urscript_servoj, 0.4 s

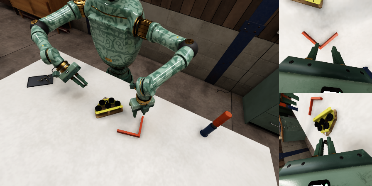R joints 84 22 -84 89 -90 61 -7, 493 71 136, -14 73 -67, 66 -44 -61, 14. L joints 125 67 -126 95 -108 89 -133, 497 435 133, 0 0 -100, -76 65 0, 43. Torso joints 253. Base. Camera 852 522 711, -63 -19 -75, -44 89 14
servoj([1.4726, 0.3865, -1.4619, 1.5601, -1.5690, 1.0580, -0.1173]) # right
rq_move(224) # right
servoj([2.1798, 1.1717, -2.2057, 1.6517, -1.8878, 1.5562, -2.3267]) # left
rq_move(155) # left
set_torso([0.253])
set_base([0.000, 0.000, 0.0000])

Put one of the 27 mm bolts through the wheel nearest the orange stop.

servoj([1.4050, 0.2615, -1.4398, 1.5172, -1.5990, 0.9270, -0.3147]) # right
rq_move(255) # right
servoj([2.1794, 1.1733, -2.2050, 1.6519, -1.8865, 1.5545, -2.3280]) # left
